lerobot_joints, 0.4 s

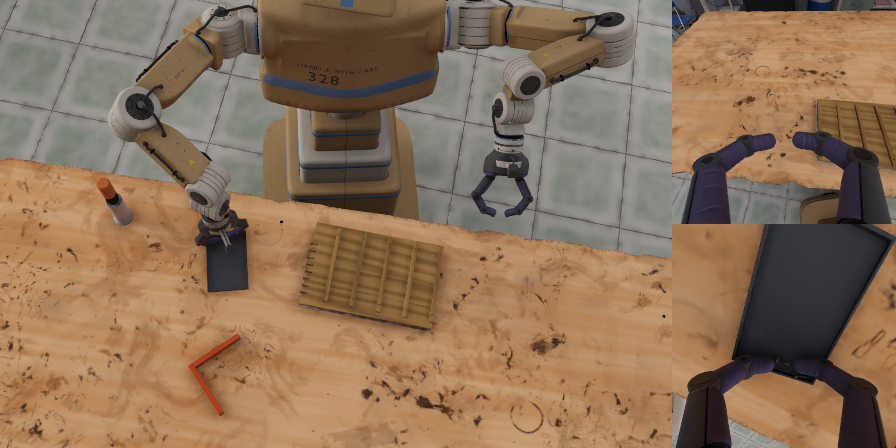R joints 111 40 -124 103 -65 8 -139, 396 -316 1, -1 1 -100, 35 -94 -1, 20, tips 0 -18 130, 0 18 130. L joints 141 56 -114 138 -70 -18 -105, 458 297 233, 74 -6 -67, -9 -100 0, 17, tips 0 17 130, 0 -16 130. Torso joints 380. Base. Camera 1052 -116 1742, -37 4 -93, 5 100 2
{"right_j1.pos": 111.0, "right_j2.pos": 40.3, "right_j3.pos": -124.3, "right_j4.pos": 103.4, "right_j5.pos": -64.8, "right_j6.pos": 7.9, "right_j7.pos": -139.4, "right_grip.pos": 16, "right_thumb_x.pos": 0.0, "right_thumb_y.pos": -18.4, "right_thumb_z.pos": 129.8, "right_index_x.pos": 0.0, "right_index_y.pos": 17.8, "right_index_z.pos": 130.1, "left_j1.pos": 140.8, "left_j2.pos": 55.6, "left_j3.pos": -113.7, "left_j4.pos": 137.7, "left_j5.pos": -69.6, "left_j6.pos": -17.5, "left_j7.pos": -105.1, "left_grip.pos": 13, "left_thumb_x.pos": 0.0, "left_thumb_y.pos": 16.9, "left_thumb_z.pos": 130.3, "left_index_x.pos": 0.0, "left_index_y.pos": -16.3, "left_index_z.pos": 130.1, "t1.pos": 379.9, "forward.pos": 0.0, "left.pos": 0.0, "turn_left.pos": 0.0}

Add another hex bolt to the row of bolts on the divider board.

{"right_j1.pos": 110.9, "right_j2.pos": 40.3, "right_j3.pos": -124.4, "right_j4.pos": 103.3, "right_j5.pos": -64.7, "right_j6.pos": 7.9, "right_j7.pos": -139.5, "right_grip.pos": 7, "right_thumb_x.pos": 0.0, "right_thumb_y.pos": -13.3, "right_thumb_z.pos": 129.8, "right_index_x.pos": 0.0, "right_index_y.pos": 12.0, "right_index_z.pos": 130.5, "left_j1.pos": 140.8, "left_j2.pos": 55.6, "left_j3.pos": -113.7, "left_j4.pos": 137.7, "left_j5.pos": -69.6, "left_j6.pos": -17.5, "left_j7.pos": -105.1, "left_grip.pos": 13, "left_thumb_x.pos": 0.0, "left_thumb_y.pos": 17.0, "left_thumb_z.pos": 130.3, "left_index_x.pos": 0.0, "left_index_y.pos": -15.8, "left_index_z.pos": 130.0, "t1.pos": 379.8, "forward.pos": 0.0, "left.pos": 0.0, "turn_left.pos": 0.0}
